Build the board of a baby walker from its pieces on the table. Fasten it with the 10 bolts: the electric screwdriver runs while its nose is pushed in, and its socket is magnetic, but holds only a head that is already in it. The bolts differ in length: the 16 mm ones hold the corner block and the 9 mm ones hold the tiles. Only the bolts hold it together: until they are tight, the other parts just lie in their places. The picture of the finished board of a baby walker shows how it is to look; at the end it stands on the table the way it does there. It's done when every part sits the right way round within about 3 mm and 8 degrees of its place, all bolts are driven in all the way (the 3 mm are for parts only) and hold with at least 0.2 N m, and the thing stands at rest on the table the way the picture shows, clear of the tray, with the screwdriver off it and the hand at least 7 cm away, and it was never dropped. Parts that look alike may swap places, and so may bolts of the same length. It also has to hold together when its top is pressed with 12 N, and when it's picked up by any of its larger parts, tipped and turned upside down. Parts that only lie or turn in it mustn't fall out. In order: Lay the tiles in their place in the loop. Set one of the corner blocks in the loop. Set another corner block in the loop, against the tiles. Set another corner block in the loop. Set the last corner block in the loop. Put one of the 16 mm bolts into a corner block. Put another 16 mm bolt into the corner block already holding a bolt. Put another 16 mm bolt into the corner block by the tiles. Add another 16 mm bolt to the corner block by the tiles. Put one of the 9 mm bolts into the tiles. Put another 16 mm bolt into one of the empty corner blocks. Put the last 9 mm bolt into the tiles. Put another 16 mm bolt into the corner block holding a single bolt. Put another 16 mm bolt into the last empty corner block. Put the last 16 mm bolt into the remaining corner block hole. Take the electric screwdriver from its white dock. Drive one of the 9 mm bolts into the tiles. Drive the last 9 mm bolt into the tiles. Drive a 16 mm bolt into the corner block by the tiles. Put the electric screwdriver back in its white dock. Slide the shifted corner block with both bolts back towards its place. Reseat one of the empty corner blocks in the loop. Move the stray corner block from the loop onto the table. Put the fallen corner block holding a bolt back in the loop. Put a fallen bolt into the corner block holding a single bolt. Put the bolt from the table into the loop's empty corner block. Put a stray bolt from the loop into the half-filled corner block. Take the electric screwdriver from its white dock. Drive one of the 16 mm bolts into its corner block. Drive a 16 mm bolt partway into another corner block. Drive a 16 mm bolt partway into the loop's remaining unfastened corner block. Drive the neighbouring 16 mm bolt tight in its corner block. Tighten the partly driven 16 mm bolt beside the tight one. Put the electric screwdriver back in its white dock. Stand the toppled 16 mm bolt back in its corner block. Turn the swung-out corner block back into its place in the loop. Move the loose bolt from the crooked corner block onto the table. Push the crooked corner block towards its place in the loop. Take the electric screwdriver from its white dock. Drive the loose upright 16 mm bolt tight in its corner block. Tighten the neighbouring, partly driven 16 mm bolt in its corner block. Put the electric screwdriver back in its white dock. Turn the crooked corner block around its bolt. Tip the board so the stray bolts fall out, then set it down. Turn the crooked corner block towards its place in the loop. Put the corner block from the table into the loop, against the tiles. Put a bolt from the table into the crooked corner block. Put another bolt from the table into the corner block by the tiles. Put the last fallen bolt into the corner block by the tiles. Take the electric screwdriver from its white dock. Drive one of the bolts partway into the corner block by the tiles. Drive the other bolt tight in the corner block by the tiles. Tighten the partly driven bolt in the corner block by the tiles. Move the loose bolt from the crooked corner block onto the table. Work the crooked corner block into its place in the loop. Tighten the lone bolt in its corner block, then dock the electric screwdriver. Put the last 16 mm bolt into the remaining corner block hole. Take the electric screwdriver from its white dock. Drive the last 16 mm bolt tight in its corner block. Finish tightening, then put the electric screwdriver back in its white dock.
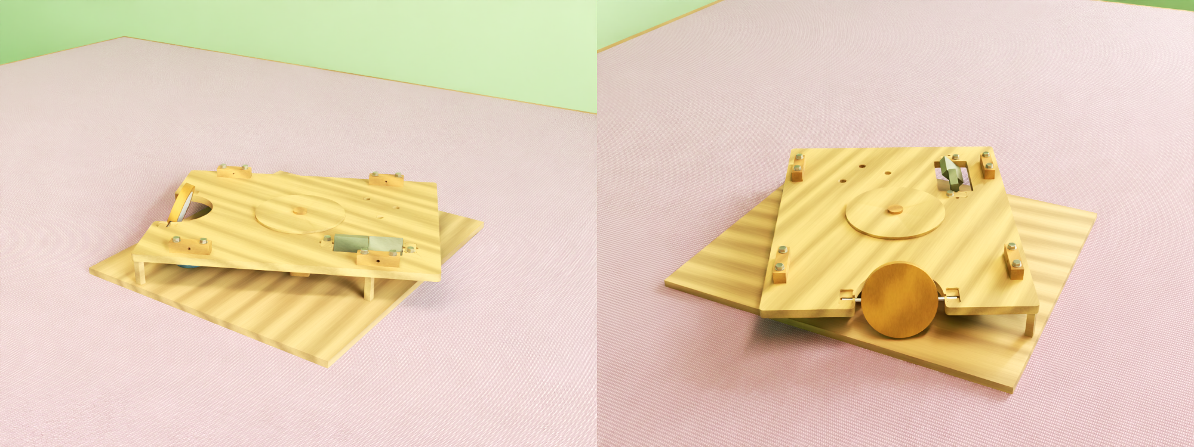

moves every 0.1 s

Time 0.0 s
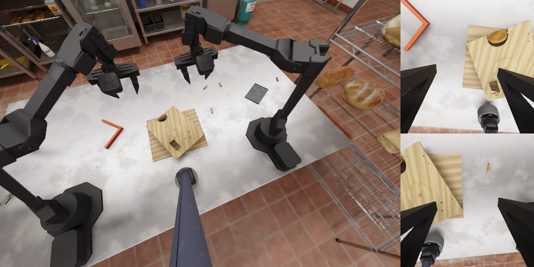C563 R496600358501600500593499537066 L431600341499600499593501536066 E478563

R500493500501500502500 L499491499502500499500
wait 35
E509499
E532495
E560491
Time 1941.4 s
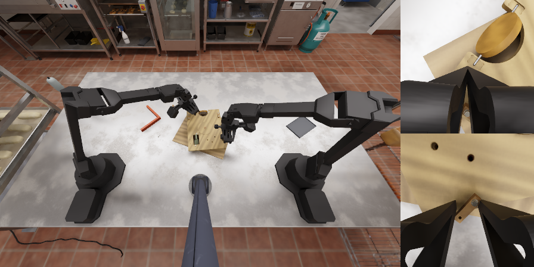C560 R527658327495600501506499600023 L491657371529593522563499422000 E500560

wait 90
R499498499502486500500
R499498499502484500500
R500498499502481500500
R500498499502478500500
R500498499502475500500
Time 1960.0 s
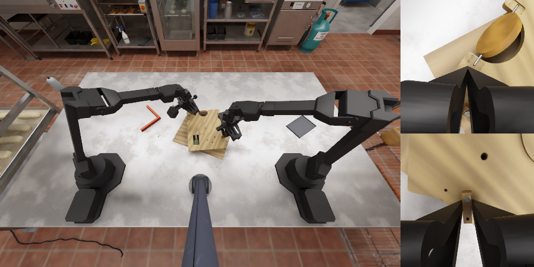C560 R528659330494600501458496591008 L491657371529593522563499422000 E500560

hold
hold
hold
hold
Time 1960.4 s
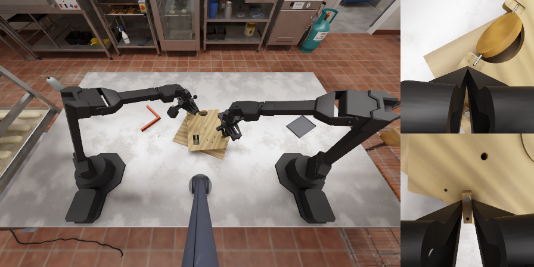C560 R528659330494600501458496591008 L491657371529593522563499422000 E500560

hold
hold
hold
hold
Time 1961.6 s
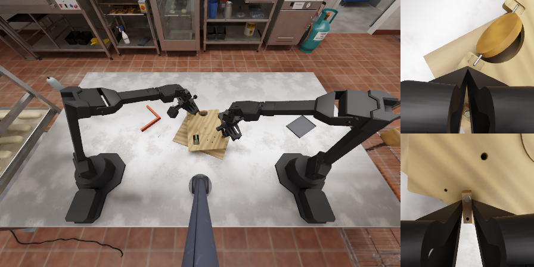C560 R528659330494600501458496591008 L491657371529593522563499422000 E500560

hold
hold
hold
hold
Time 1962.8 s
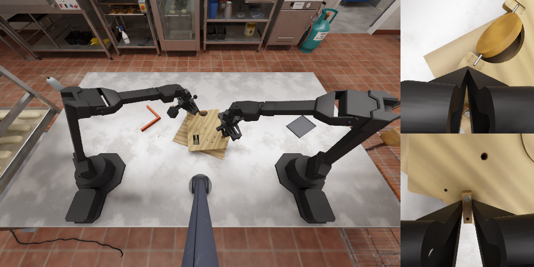C560 R528659330494600501458497591008 L491657371529593522563499422000 E500560

hold
hold
hold
hold
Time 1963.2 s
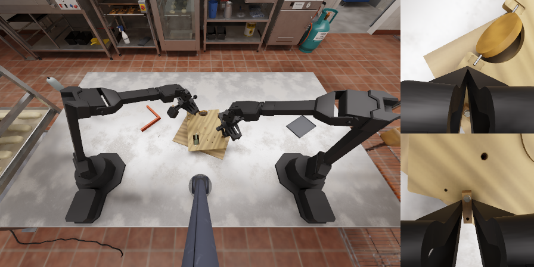C560 R528659330494600501458497591008 L491657371529593522563499422000 E500560

hold
hold
hold
hold
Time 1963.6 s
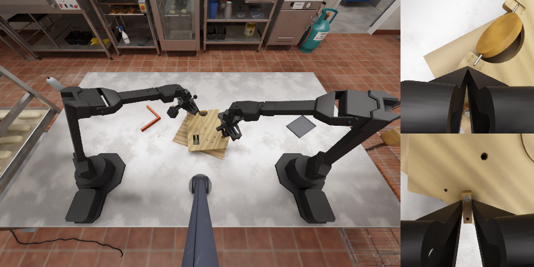C560 R528659330494600501458497591008 L491657371529593522563499422000 E500560

hold
hold
hold
hold
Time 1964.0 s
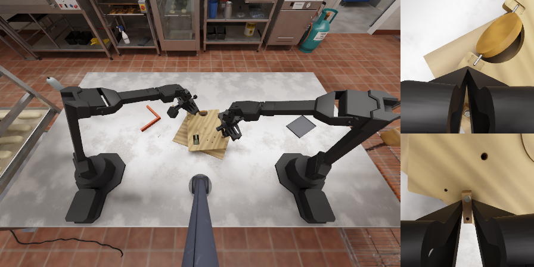C560 R528659330494600501458497591008 L491657371529593522563499422000 E500560

hold
hold
hold
hold
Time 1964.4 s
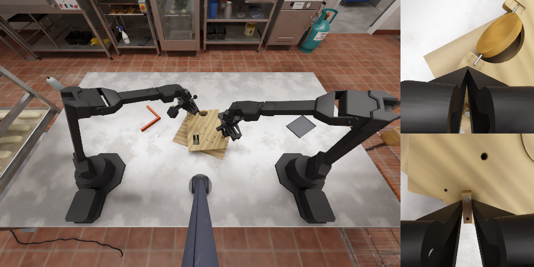C560 R528659330494600501458497591008 L491657371529593522563499422000 E500560

hold
hold
hold
hold
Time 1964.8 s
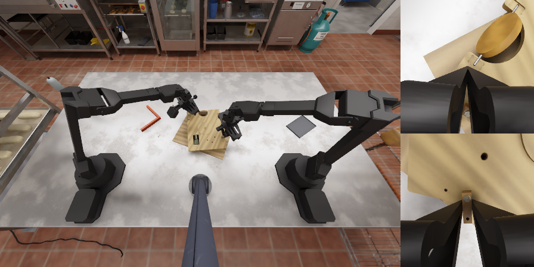C560 R528659330494600501458497591008 L491657371529593522563499422000 E500560

hold
hold
hold
hold
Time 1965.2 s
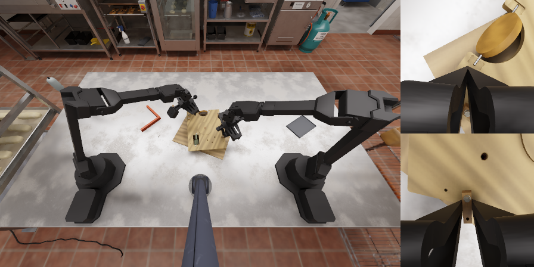C560 R528659330494600501458497591008 L491657371529593522563499422000 E500560

hold
hold
hold
hold
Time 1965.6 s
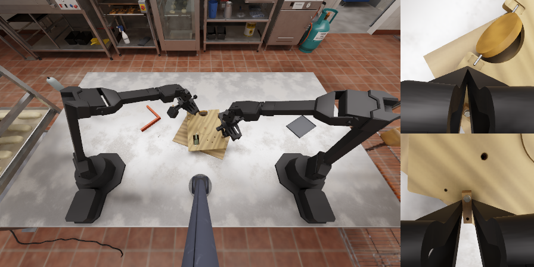C560 R528659330494600501458497591008 L491657371529593522563499422000 E500560

hold
hold
hold
hold
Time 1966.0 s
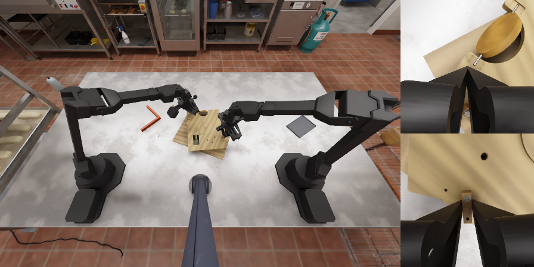C560 R528659330494600501458497591008 L491657371529593522563499422000 E500560

hold
hold
hold
hold
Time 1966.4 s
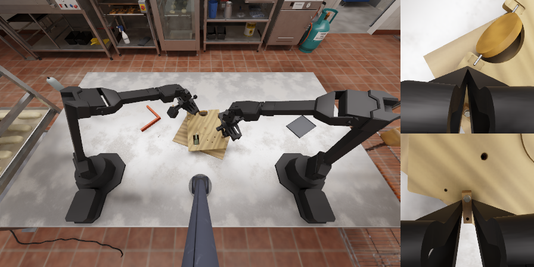C560 R528659330494600501458497591008 L491657371530593522563499422000 E500560

hold
hold
hold
hold
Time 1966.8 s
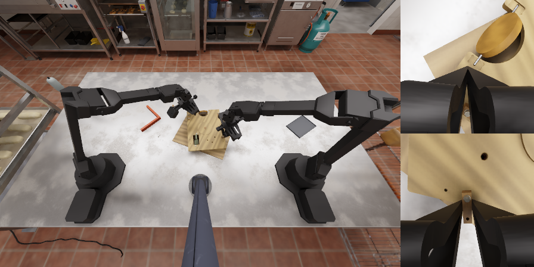C560 R528659330494600501458497591008 L491657371530593522563499422000 E500560

hold
hold
hold
hold
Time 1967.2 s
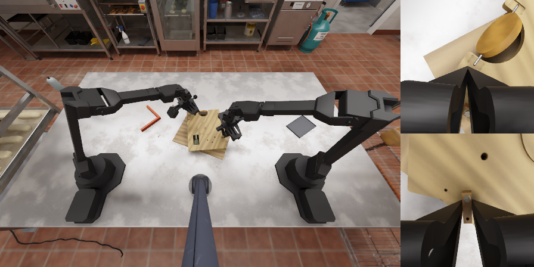C560 R528659330494600501458497591008 L491657371530593522563499422000 E500560

hold
hold
hold
hold
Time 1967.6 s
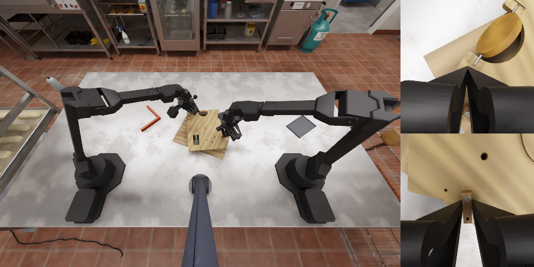C560 R528659330494600501458497591008 L491657371530593522563499422000 E500560

hold
hold
hold
hold
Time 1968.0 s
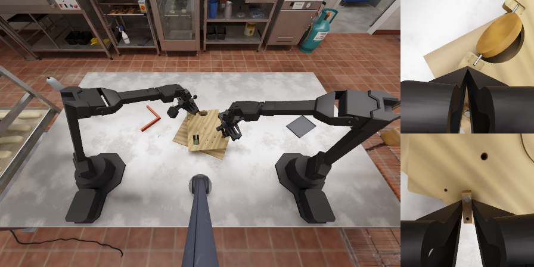C560 R528659330494600501458497591008 L491657371530593522563499422000 E500560

hold
hold
hold
hold
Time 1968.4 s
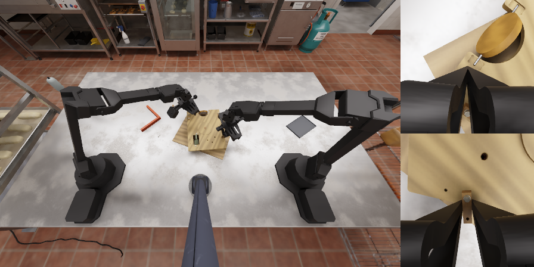C560 R528659330494600501458497591008 L491657371530593522563499422000 E500560

hold
hold
hold
hold
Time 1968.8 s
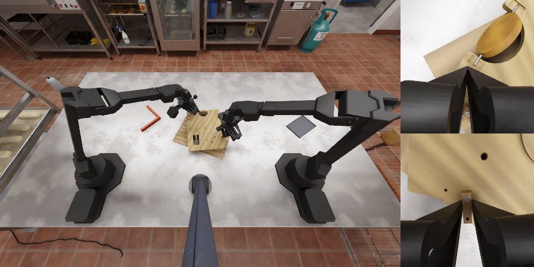C560 R528659330494600501458497591008 L491657371530593522563499422000 E500560

hold
hold
hold
hold
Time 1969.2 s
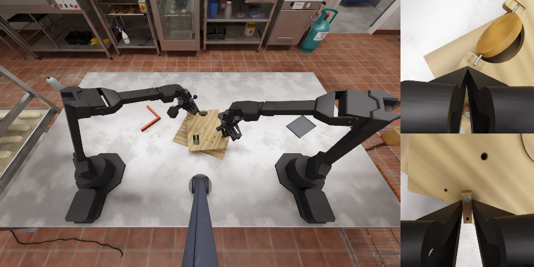C560 R528659330494600501458497591008 L491657371530593522563499422000 E500560

hold
hold
hold
hold
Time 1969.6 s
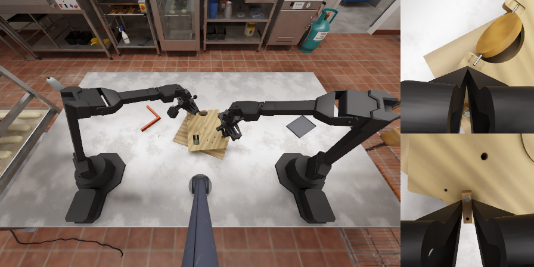C560 R528659330494600501458497591008 L491657371530593522563499422000 E500560

hold
hold
hold
R498497489499497500500
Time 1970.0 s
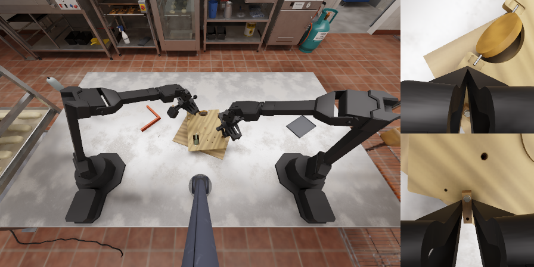C560 R528659330494600501458497591008 L491657371530593522563499422000 E500560

R498495494500501501500
R498493498501504502500
R498491499501507503500
R498489500501508504500
